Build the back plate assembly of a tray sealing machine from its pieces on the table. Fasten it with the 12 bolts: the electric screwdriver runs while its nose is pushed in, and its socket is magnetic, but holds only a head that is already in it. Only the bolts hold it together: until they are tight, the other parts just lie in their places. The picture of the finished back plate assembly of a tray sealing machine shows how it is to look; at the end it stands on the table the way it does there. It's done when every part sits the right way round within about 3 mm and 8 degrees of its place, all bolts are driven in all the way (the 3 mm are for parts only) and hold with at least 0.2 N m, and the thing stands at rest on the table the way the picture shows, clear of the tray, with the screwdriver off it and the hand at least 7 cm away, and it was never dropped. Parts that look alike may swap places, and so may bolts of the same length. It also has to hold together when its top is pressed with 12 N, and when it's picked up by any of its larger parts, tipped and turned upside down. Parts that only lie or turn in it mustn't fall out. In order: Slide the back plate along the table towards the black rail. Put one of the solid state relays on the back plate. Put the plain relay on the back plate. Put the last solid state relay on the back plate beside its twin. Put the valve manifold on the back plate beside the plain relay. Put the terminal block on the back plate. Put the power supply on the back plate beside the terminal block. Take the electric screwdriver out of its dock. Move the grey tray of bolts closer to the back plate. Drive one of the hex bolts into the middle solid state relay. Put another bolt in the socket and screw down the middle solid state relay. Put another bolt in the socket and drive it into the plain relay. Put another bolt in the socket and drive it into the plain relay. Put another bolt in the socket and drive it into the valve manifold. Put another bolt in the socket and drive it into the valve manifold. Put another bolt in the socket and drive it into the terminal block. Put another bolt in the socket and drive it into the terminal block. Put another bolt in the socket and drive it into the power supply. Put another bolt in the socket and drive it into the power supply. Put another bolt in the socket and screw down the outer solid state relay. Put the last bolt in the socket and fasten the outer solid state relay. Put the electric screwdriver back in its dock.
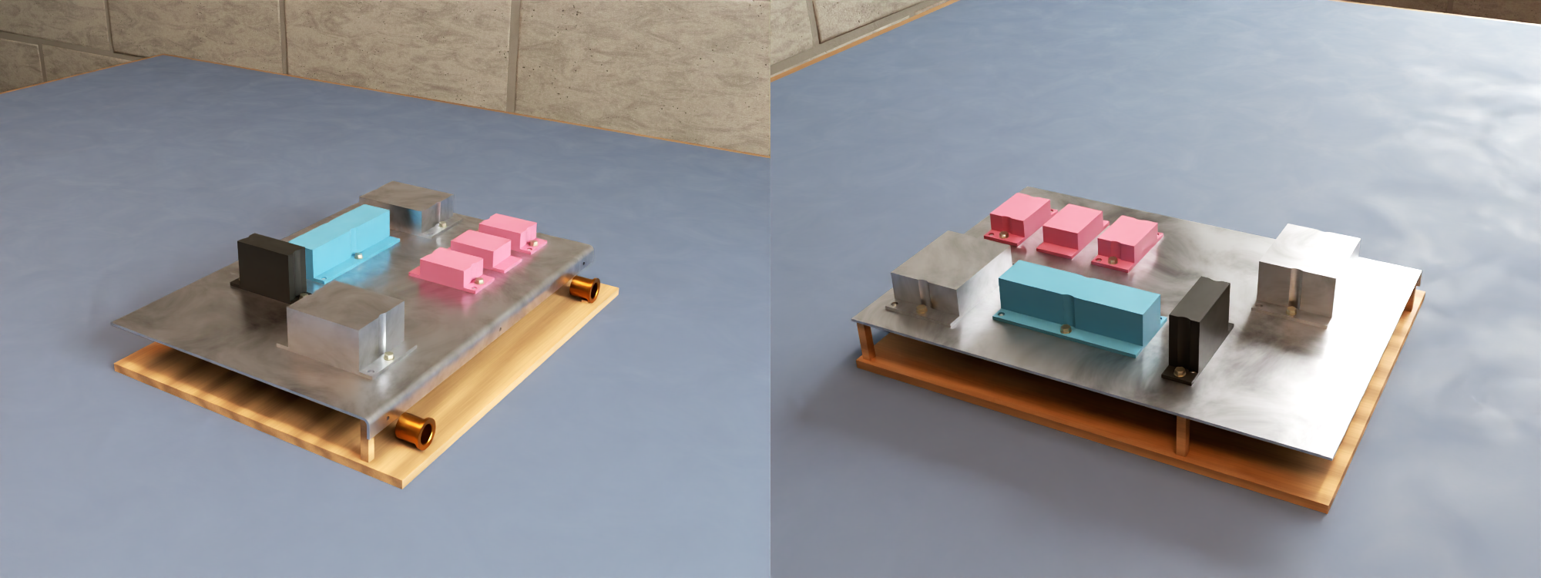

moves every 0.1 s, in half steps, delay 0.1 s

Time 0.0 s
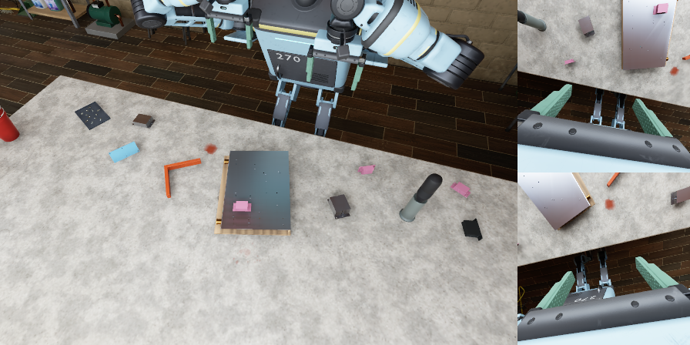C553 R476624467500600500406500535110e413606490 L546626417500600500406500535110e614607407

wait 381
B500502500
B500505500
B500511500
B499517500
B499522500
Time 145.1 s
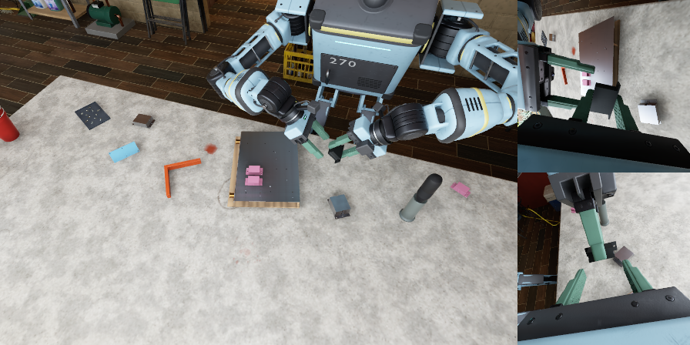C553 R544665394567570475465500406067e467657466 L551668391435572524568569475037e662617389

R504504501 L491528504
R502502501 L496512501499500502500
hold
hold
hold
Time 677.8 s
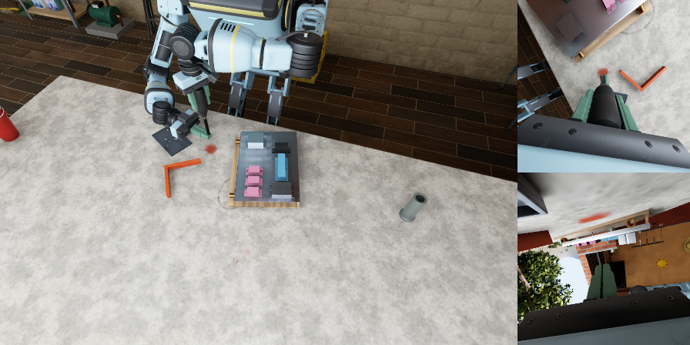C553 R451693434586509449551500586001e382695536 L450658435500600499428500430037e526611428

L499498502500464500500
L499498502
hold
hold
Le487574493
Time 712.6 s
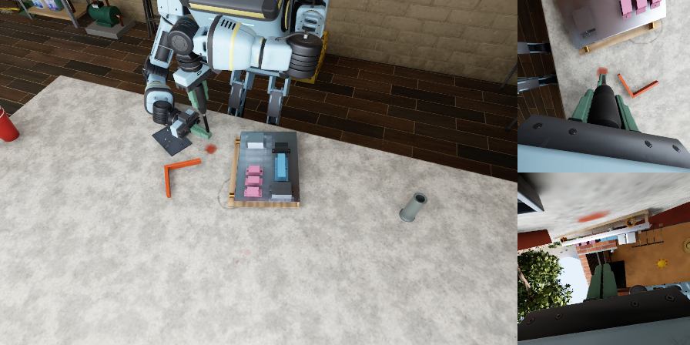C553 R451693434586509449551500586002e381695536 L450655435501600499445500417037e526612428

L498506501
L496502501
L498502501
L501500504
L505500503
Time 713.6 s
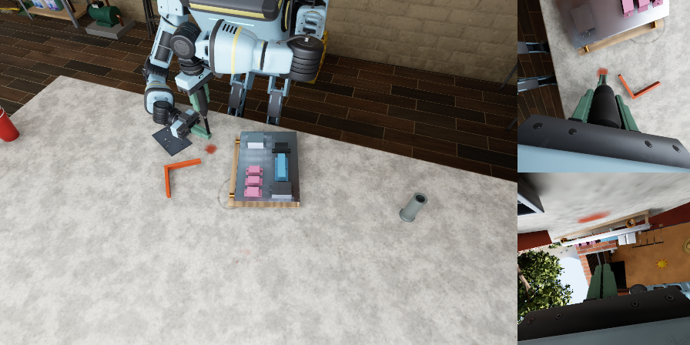C553 R451693434586509449551500586002e381695535 L450657435500600500445500417037e527613427

L495500503
L498500506
L503500505
L504498501
L502498499
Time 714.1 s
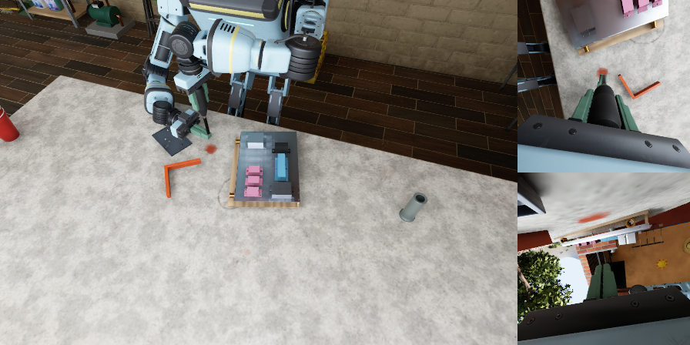C553 R451693434586509449551500586002e381695536 L450657435501600499445500417037e526613428

L501500498
L501500498500506500500
L500500500500518500500
L500500500500536500500
L500500500500556500500
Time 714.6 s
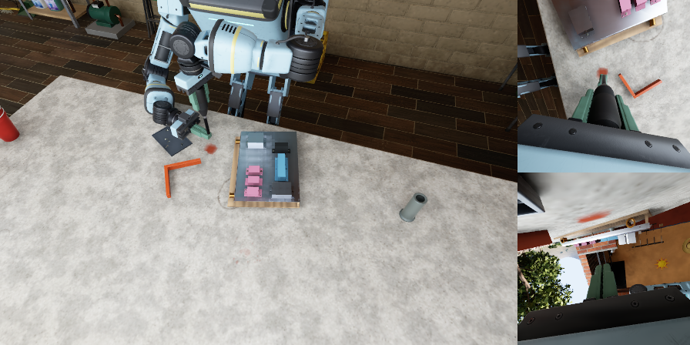C553 R451693434586509449551500586002e381695536 L450657435500600500439500420037e526613427

L500500500500570500500
L500498500498576499500
L500498500498576499500
L500498500500576500500
L502500501500576500500
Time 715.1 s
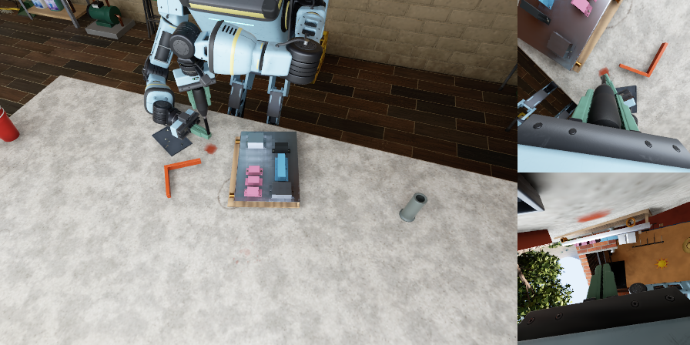C553 R451693434586509449551500586002e381695536 L450657435500600499404500473037e526615427

L502500501499574502500
L500498500499568502500
L500498500500558500500
L500500500500542500500
L500500500500520500500
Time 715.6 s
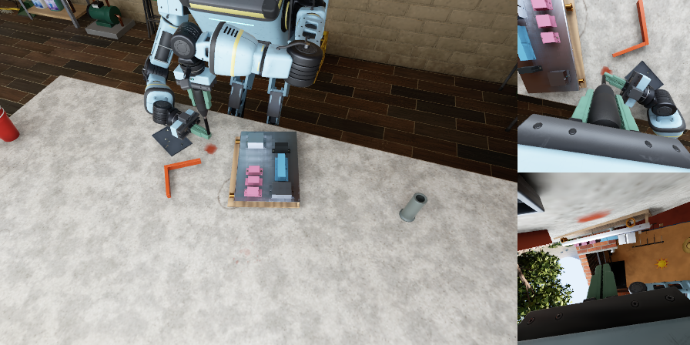C553 R451693434586509449551500586001e381695536 L451657435500600499407500537037e526617427

hold
hold
hold
Le492538498
hold
hold
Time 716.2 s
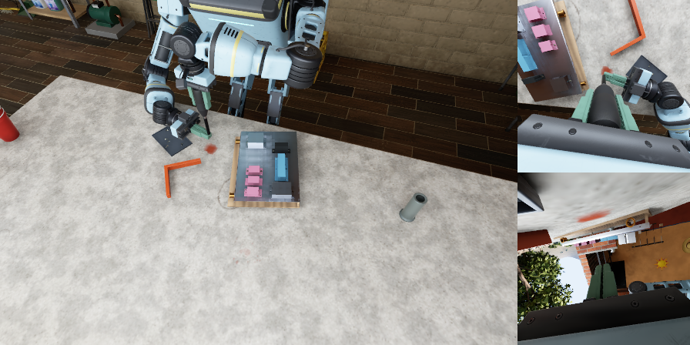C553 R451693434586509449551500586002e381695535 L451657435500600499411500546037e525620427

hold
hold
hold
hold
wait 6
R500500500500500500514
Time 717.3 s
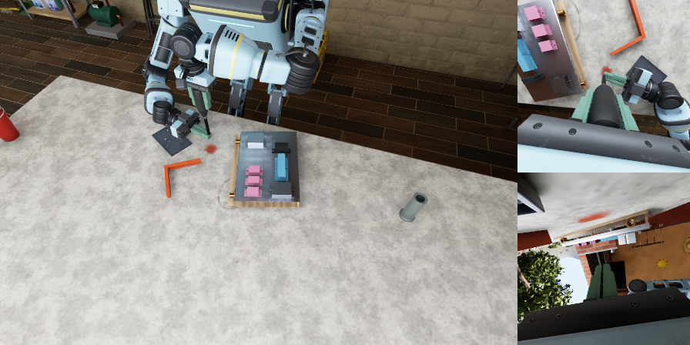C553 R451693434586509449551500586002e380696535 L451657435500600500411500545037e525622427

R500500500500500500509 Le504490499
hold
R499500502
L499494502498502501500
Le504486501
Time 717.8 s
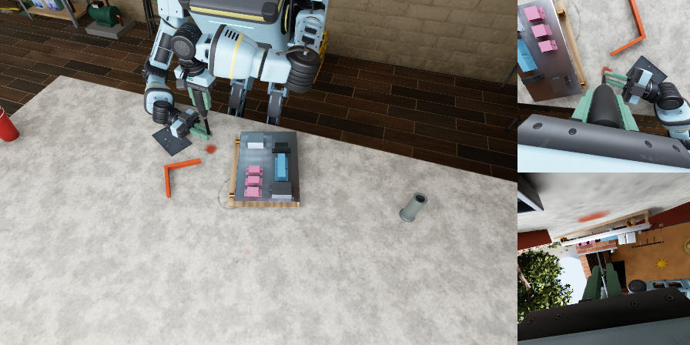C553 R451692434586509449551500586011e380696535 L451658435500600499411500545037e525621427

L500496500500500500500e504480501
R498500499 L500496500e504480501
R493502502 L500494500e504480501
R488498507e497494512 L504482501
R480498513497500503500 L515478500
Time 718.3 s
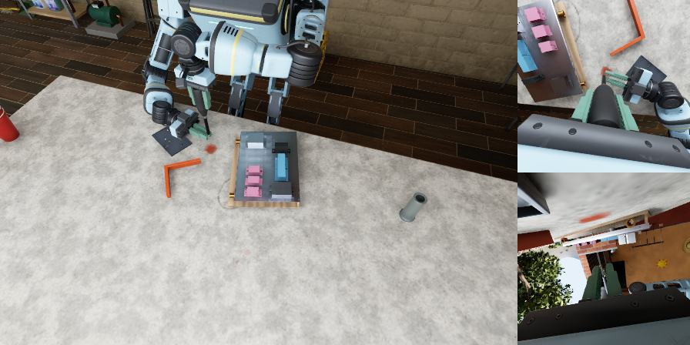C553 R450693435586509449551500586011e380697535 L451657435500600499411500546037e526617427

R473502516491500512500 L531478500
R474508514485498525500 L554488498
R473506509475498539500 L573490497
R474510505468496551500 L587496498e586500496
R477514502463492563500 L596502498
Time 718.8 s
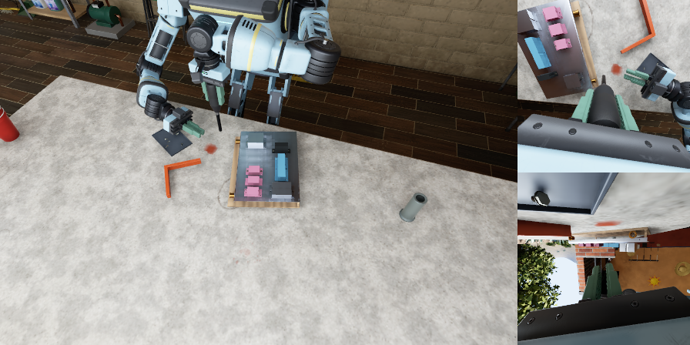C553 R443694438583521448547525584011e374692539 L464653435499600499411500546037e537614426

R477516500462488566500 L600504498
R476514498461484568500 L599502499
R475514500463480569500 L595506500
R477514502467476568500e477462479 L589512501e590510526
R477514502472472567500 L576520502
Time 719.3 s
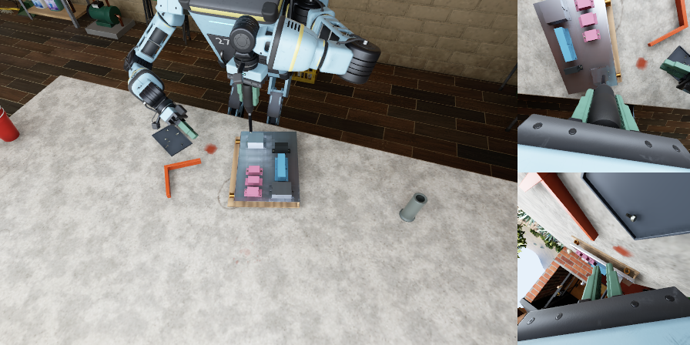C553 R436698438567550446503572570011e365684536 L491655434499600499411500546037e564617429

R475514502474470568500 L554528500
R475516502478466569500 L531536500
R475512500480462567500 L512538501
R475512502485458564500 L502534501
R474512504489456565500 L498522499
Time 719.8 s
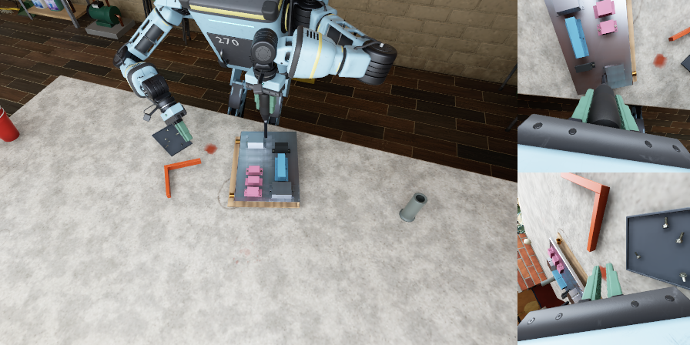C553 R430702438543574449437565542011e360675528 L502664435500600499411500546037e578622433

R474510504491454564500 L500512500
R474510504496452561500
R473510501501452558500e499460456
R475508502503458550500
R481506503502468538500
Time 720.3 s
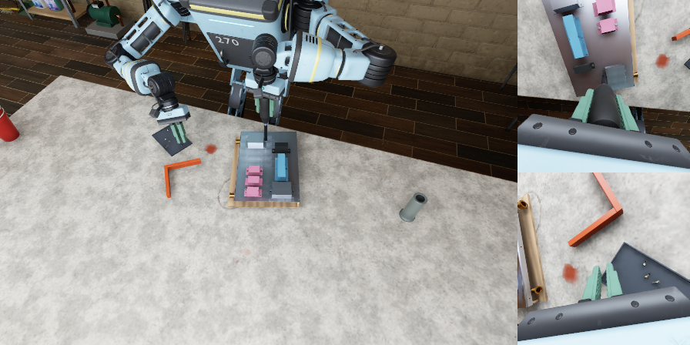C553 R422705439516589458402518501011e359666517 L502667435500600499411500546037e578624434

R489506503502478525500
R494502500502486515500
hold
hold
R500500500
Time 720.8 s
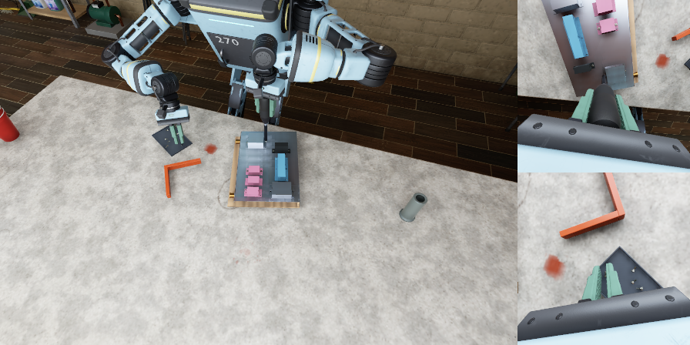C553 R420706439506592461401501486011e360662512 L501667435500600499411500546037e578624434

hold
hold
hold
hold
hold
R500500500499500502500
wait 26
L498498499
L496504501
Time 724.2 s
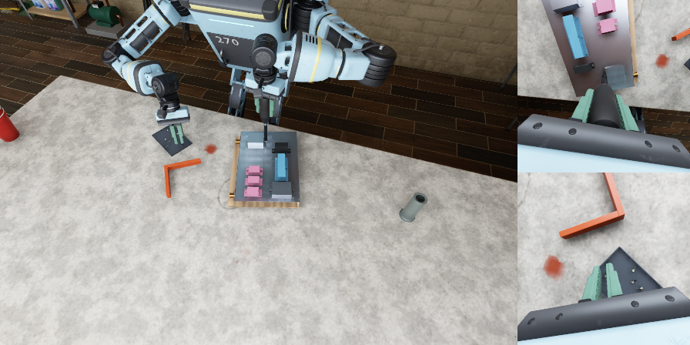C553 R420706439505592461401500486011e360662512 L501667435500600499411500546037e578624434

L493508502
L494508500
L498504499
L498502499
L499500498
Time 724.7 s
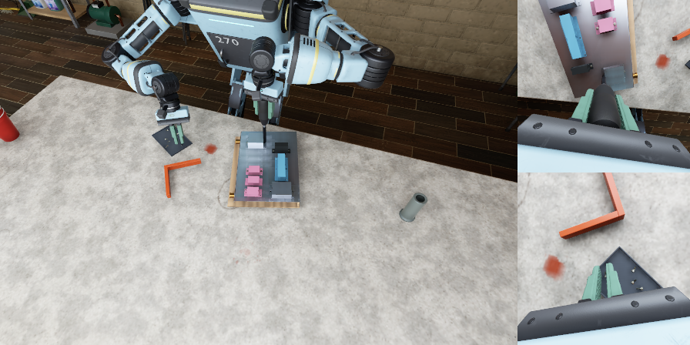C553 R420706439505592461401500486011e360662512 L500669435500600499411500546037e577625433

L501500498
L504500501
L503500503
L501500504
L497500503
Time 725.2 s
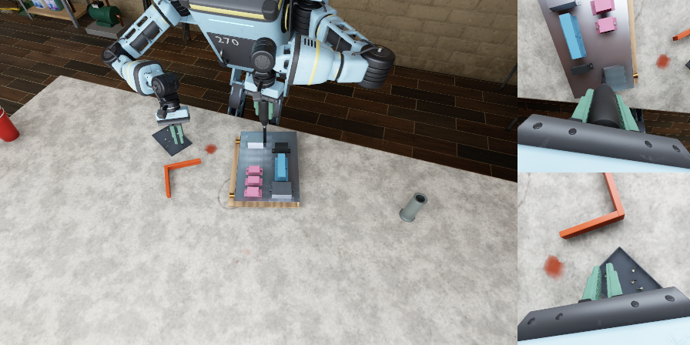C553 R420706439505592461401500486011e360662512 L501670435499600499411500546037e577625433

L493500502
L494500498
L497500495
L502500494
L505500497
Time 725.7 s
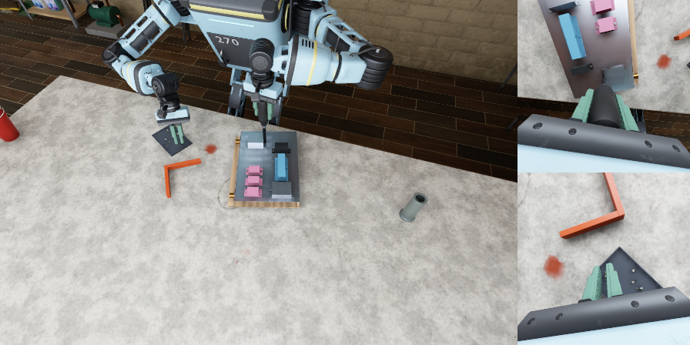C553 R420706439505592461401500486011e360662512 L500670434501600499411501546037e576625433

L506500502
L503500505
L498500506
L497500505
L495500503
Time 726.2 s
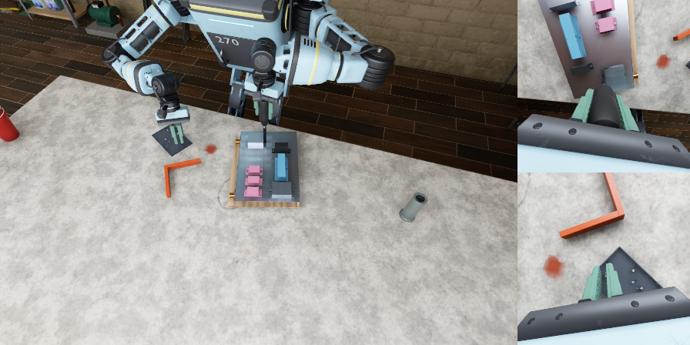C553 R420706439505592461401500486011e360662512 L501670435500600498411501546037e577626433

L496500499
L499500498
L501500498
hold
hold
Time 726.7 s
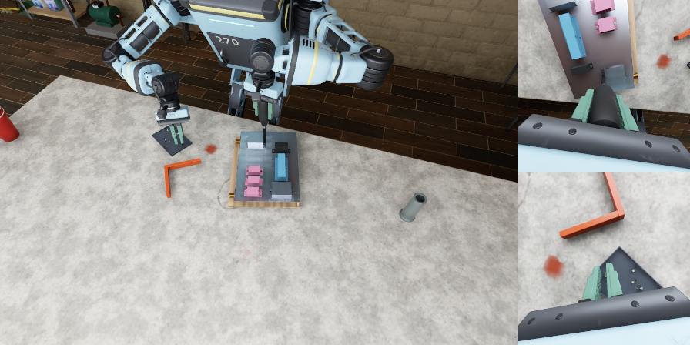C553 R420706439505592461401500486011e360662512 L500670435500600499411501546037e577626433

hold
hold
Le480600499
hold
hold
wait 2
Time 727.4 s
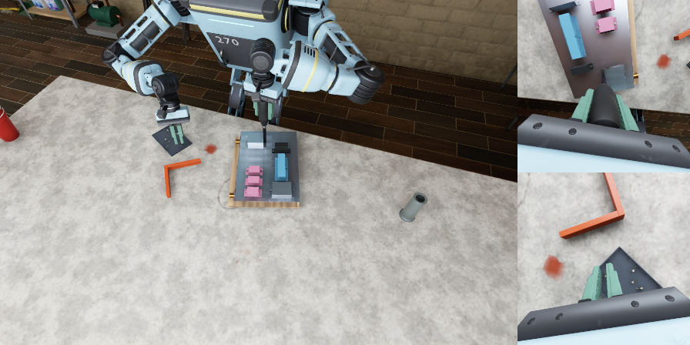C553 R420706439505592461401500486011e360662512 L500670435500600499411501546037e574638433

hold
hold
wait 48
R500500500500500500503
R499502502504502499500 L499504502
R498506506513504499500 L499510502e506494502
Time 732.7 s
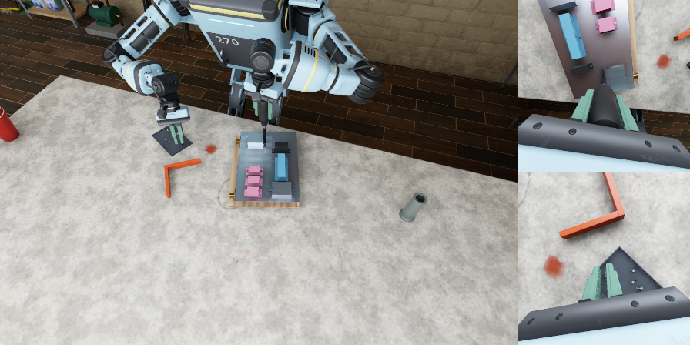C553 R420706439505592461401500486011e360662512 L500670435500600499411501546037e574638433

R499510512524508502500 L500512500
R501514519536512503500 L500510500e508490500
R501516521541514503500e525494461
R499514518537514501500 Le506488502
R499512512526510503500
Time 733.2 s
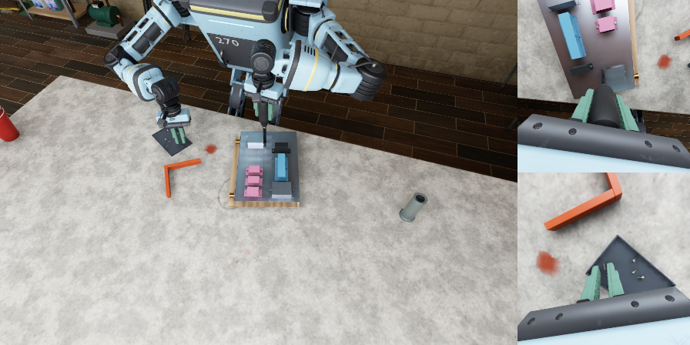C553 R420709443502599485400501495014e364661505 L500671435500600498411501546037e575636433

R498514508516506502500 L500508500e506490502
R499510502508502500500
R500508500 L500508500
R500506500
R500506500500500500493
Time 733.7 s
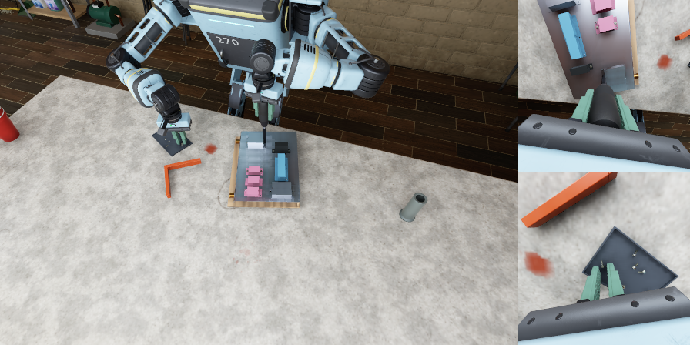C553 R420712445501600500400501500014e367662502 L500671435500600498411501546037e576633433

L498508499
hold
R501500498
L500508500
hold
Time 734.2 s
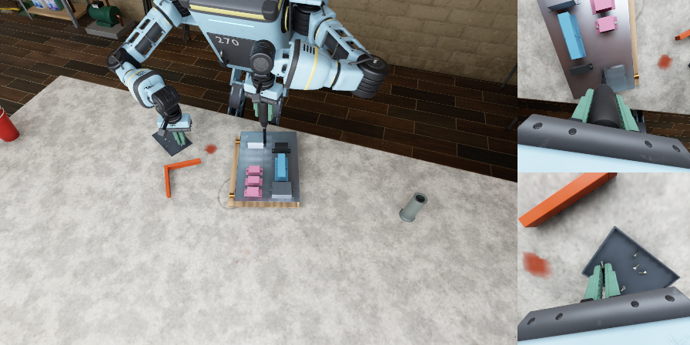C553 R420712445501600500400501500007e367662502 L500671435500600499411501546037e576633433

R500498500
R498498501
R495498503 L500508500
R492500508
R488500513
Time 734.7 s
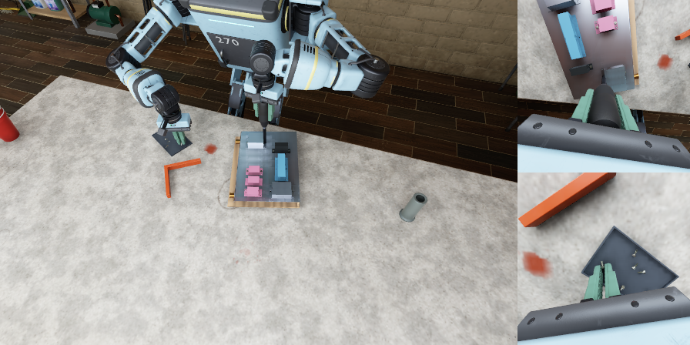C553 R419712445501600500400501500007e367662502 L500672435500600499411501546037e576633433

R491500512 L499508502
R494500507500500500508
R497502503 L500510500
hold
R500500500
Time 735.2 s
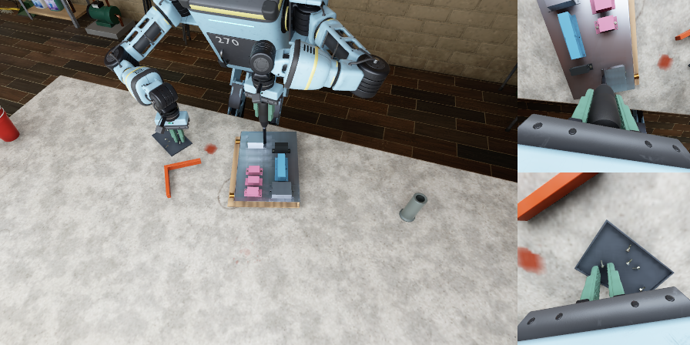C553 R417712448501600500400501500015e365662505 L500672435500600498411501546037e576633433

R498498499
R498492499
R498486499
R501488498
hold
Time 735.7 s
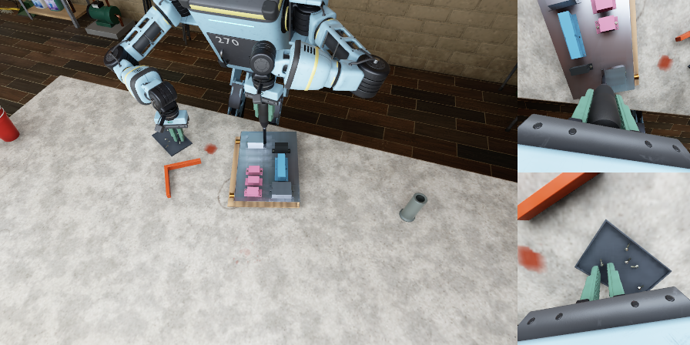C553 R417710448501600500400501500015e364661505 L500672435500600499411501545037e576633433

R500500500
hold
hold
hold
hold
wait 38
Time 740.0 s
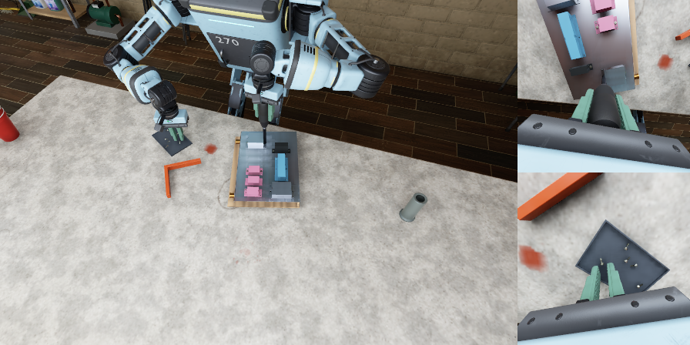C553 R417710448501600500400501500015e364661504 L500672435500600498411501546037e576633433

hold
hold
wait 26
R501498498
R500494494 L499504502
R499492487498500499496 L500498500
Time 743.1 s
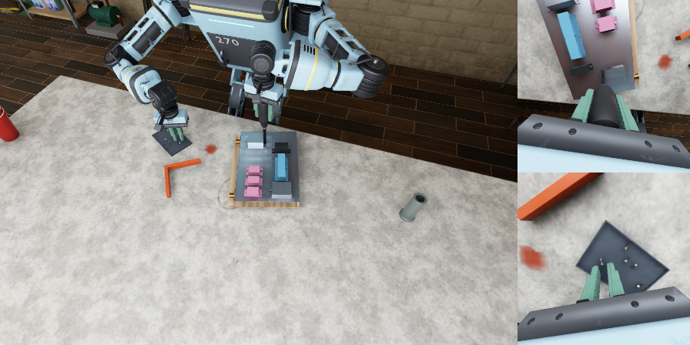C553 R417709448501600500400501500015e365661504 L500672435500600498411501546037e576633433

R499490481 L502492501
R499490479 L502482501
R501490482498500501500 L504464499e502474499
R502492486 L503448497e502454499
L499442496e498448499
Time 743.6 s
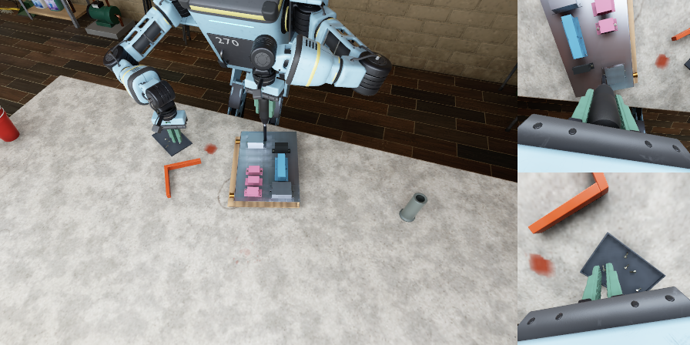C553 R417707443500600498400500500011e366660502 L501668435500600499411500546037e576630433

L490440491e488444497
L473444485
L456448480e456454486
Re498498499 L438452475e444444485
L435460470
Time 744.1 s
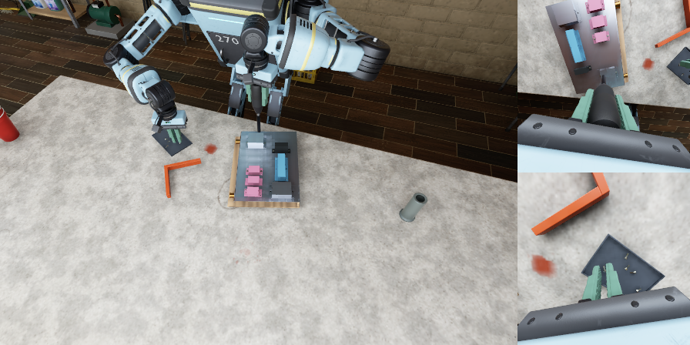C553 R417706442500600497400500500011e367658502 L494651430500600499411500546037e570617431

L444470471e442466491
L453468473e457458499
L469482484
L482488491
L493494496
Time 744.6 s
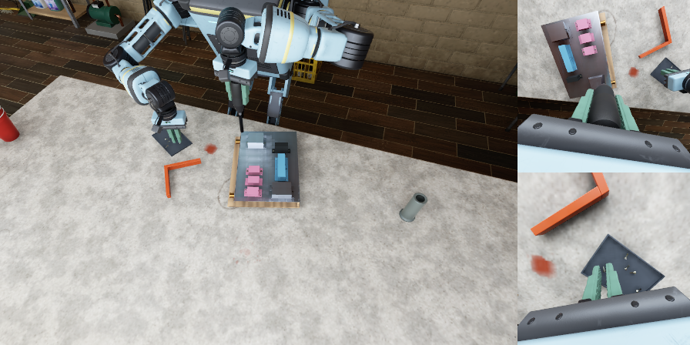C553 R417706442500600498400500500011e366660501 L481644424500600499411500546037e557607429

L499498498
hold
hold
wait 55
R500502500
R500506500
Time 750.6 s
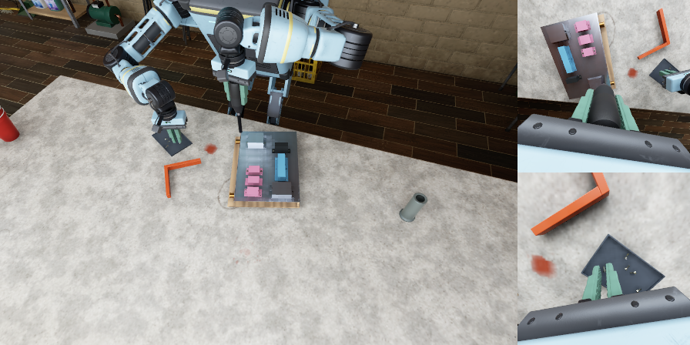C553 R417707442500600498400500500011e366660501 L481644423500600499411500546037e556607429

R502510501500498500500
R502514501500496500500
R502516501500496500500
R502516501
R500512500500498500500
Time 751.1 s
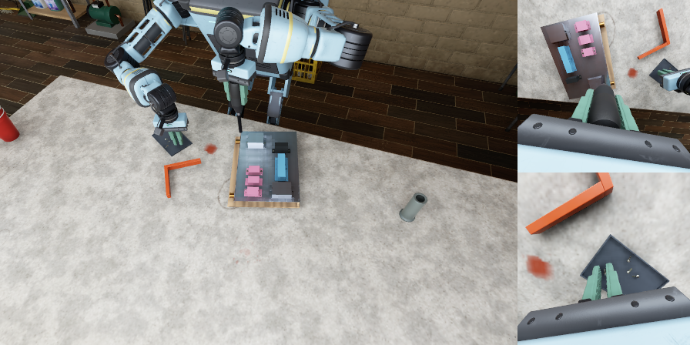C553 R418710442500600498400500498011e366661501 L481644423500600499411500546037e556607429

R500510500
R500508500
R500506500
R500504500
hold
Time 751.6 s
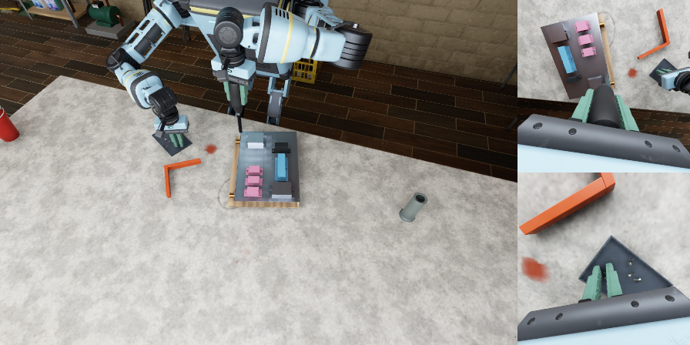C553 R417712442500600498400500497011e367662502 L481644423500600499411500546037e556607429

R500502500500500500497
hold
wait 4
R501502502
R501502504
R498502506
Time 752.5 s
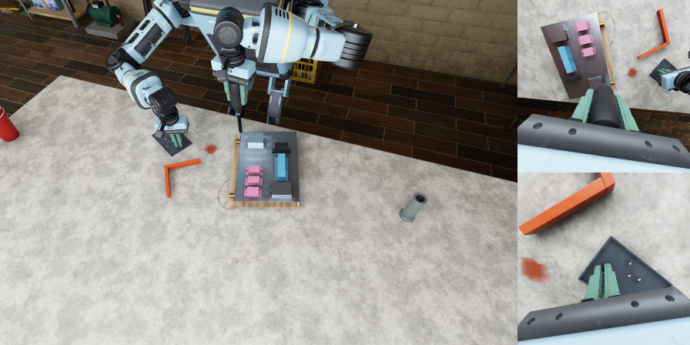C553 R417712442500600498400500497005e367662502 L481644424500600499411500546037e556607429

R498502506
R498502506
R500500506
R500500506
R501502504
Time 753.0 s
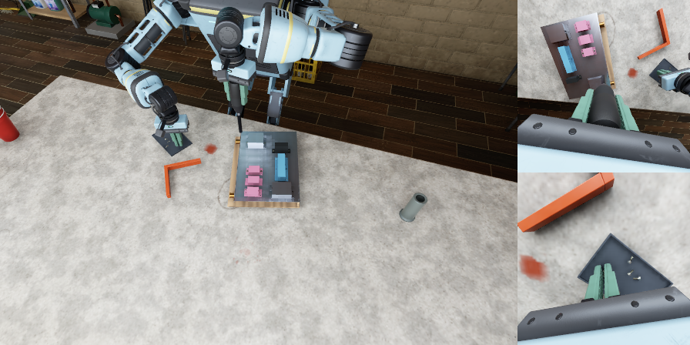C553 R417712443500600498400500497005e366662502 L481644423500600499411500546037e556607429

hold
hold
R502502501500500500495
hold
hold
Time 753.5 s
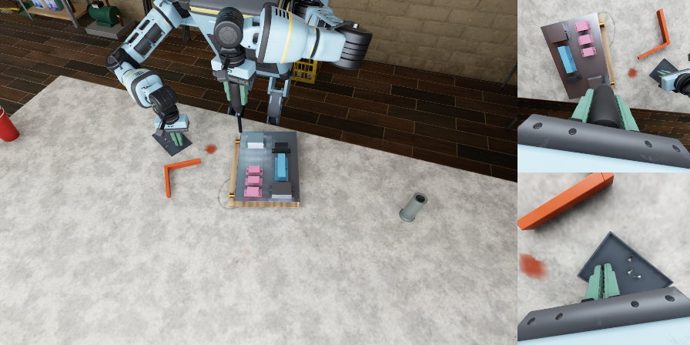C553 R417712444500600498400500497003e366662503 L481644424500600499411500546037e556607429

R500502500
hold
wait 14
R500500500 L498498501
R500496500 L495498503
R502490499499504496500 L493498504
